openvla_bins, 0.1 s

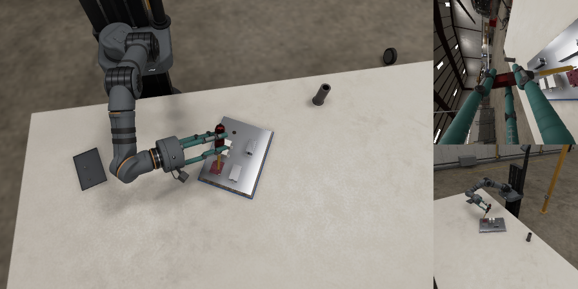R 13 -17 878, 90 -27 33, 20 95 24, 45. Base. Camera 1002, -2 -40 -92

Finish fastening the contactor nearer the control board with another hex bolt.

135 127 128 148 131 128 60 128 128 128
